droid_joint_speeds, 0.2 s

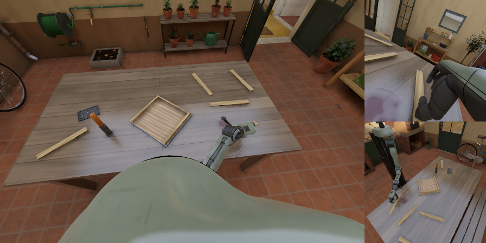R joints 49 8 95 -24 -54 47, 452 -498 49, 25 -25 -93, 5 -96 27, 27, tips 22 24 129, 22 89 130, 8 53 90, -13 48 80. Torso joints 629. Base. Head -12 57. Camera 98 -15 836, 54 -12 -84, -21 -98 0

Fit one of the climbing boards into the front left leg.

[-0.30, 0.13, -0.19, -0.81, -0.50, 1.40, 0.76, 0.000, 0.000, 0.000, 0.000, 0.000, 0.000, 0.000, 0.000, 0.000, 0.000, 0.000, 0.000, 0.000, 0.000, 0.000, 0.00, 0.00, 0.00]
